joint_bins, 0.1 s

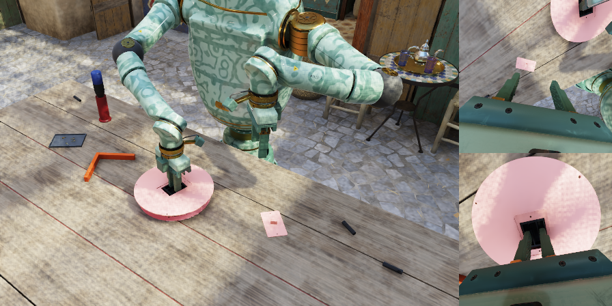R joints 87 -5 -109 66 111 -82 110, 477 59 45, 0 -1 -100, 23 97 -1, 18. L joints 84 65 -67 122 136 -127 56, 410 298 252, 1 0 -100, -70 -71 -1, 62. Torso joints 307. Base. Camera 1132 703 836, -66 -45 -60, -57 82 1

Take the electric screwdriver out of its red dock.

131 129 129 131 130 126 130 42 128 128 128 128 128 128 128 145 128 128 128 128
